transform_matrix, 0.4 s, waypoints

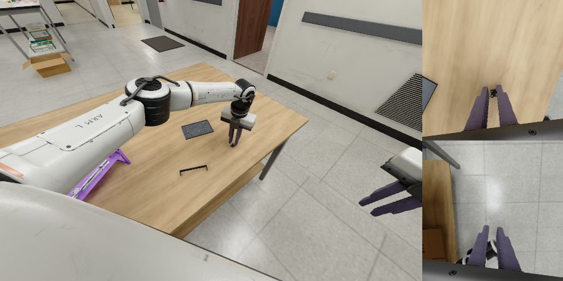R 380 -329 149, 0 0 -100, -67 -74 0, 17. L 590 63 23, 0 1 -100, -18 -98 -1, 17. Base. Head 18 50. Camera 143 24 542, 61 20 -76, 32 -95 0
right matrix: 0.739 -0.674 -0.001 0.380 -0.674 -0.739 0.002 -0.329 -0.002 -0.001 -1.000 0.149; gripper: 0.017
left matrix: 0.983 -0.183 -0.004 0.590 -0.183 -0.983 0.006 0.063 -0.005 -0.005 -1.000 0.023; gripper: 0.017
base: 0.000 0.000 0.000
head: 0.321 0.867

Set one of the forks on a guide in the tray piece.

left matrix: 0.983 -0.182 -0.002 0.591 -0.182 -0.983 0.006 0.063 -0.003 -0.005 -1.000 0.016
